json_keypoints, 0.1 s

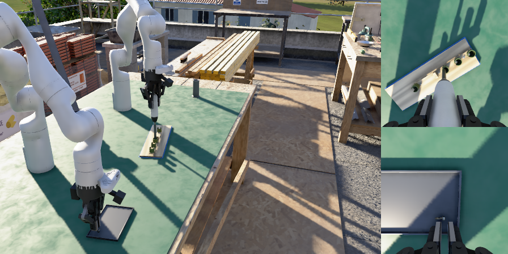R 463 -580 44, -2 0 -100, 15 -99 0, 8. L 411 -21 208, 0 -1 -100, -32 -95 1, 32. Camera 958 -1223 702, -28 86 -42, 95 31 1
{"right": {"points": [465.6, -579.7, 164.1, 461.0, -566.2, 44.2, 465.3, -593.9, 44.2]}, "left": {"points": [410.5, -20.2, 328.2, 402.4, -45.7, 208.4, 419.1, 3.5, 208.0]}}

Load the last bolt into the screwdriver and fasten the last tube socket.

{"right": {"points": [469.1, -578.0, 166.1, 465.2, -563.6, 46.1, 463.5, -592.5, 46.2]}, "left": {"points": [410.5, -20.2, 329.1, 407.5, -30.6, 209.2, 413.9, -11.7, 209.0]}}
